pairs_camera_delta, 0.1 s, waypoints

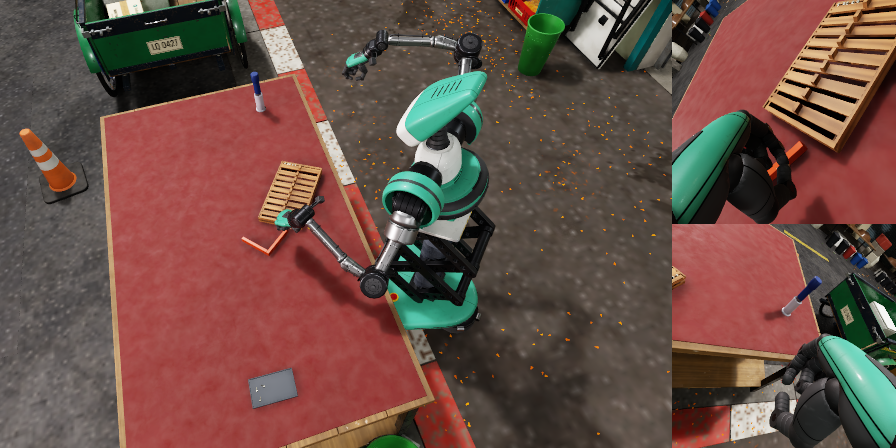R 77 -609 2008, 2 56 83, -98 -17 13, 2, tips 18 34 106, 18 59 108, 6 43 74, -10 40 66, -21 39 59. L -167 19 1806, 6 57 82, 74 53 -41, 0, tips 18 -39 106, 19 -52 108, 7 -43 71, -10 -41 63, -21 -40 57. Base. Camera 1579, -2 -56 -83

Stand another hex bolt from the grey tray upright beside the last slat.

R: position x=+0 y=+0 z=+1 grip=-1 thumb thumb_x=+0 thumb_y=+1 thumb_z=+0 middle middle_x=+0 middle_y=+0 middle_z=+0 ring ring_x=+0 ring_y=+0 ring_z=-1 little little_x=+0 little_y=+0 little_z=+0 | L: position x=+7 y=-61 z=+43 rotation rx=+0.6 ry=+7.5 rz=+10.2 thumb thumb_x=+0 thumb_y=-2 thumb_z=+1 index index_x=+0 index_y=+0 index_z=+0 middle middle_x=+0 middle_y=+0 middle_z=+0 ring ring_x=+0 ring_y=+0 ring_z=+1 little little_x=+0 little_y=+0 little_z=+0 | base forward=+0 left=+0 turn_left=+0.0
